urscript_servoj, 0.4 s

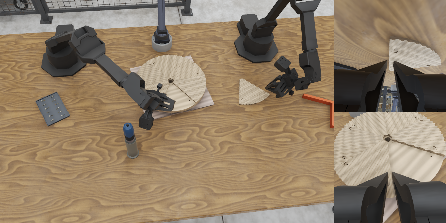R joints 40 52 45 38 100 68, 380 -43 839, -58 30 -76, 46 89 0, 6. L joints -7 18 112 22 84 27, 340 429 805, -46 -43 -77, 69 -73 0, 10. Camera 1031 -111 1744, -54 8 -84, 11 99 2
servoj([0.6959, 0.9025, 0.7810, 0.6546, 1.7370, 1.1898]) # right
rq_move(231) # right
servoj([-0.1249, 0.3094, 1.9610, 0.3848, 1.4667, 0.4728]) # left
rq_move(215) # left

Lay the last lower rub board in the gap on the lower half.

rq_move(230) # right
servoj([-0.1291, 0.3327, 1.9817, 0.3927, 1.4309, 0.4513]) # left
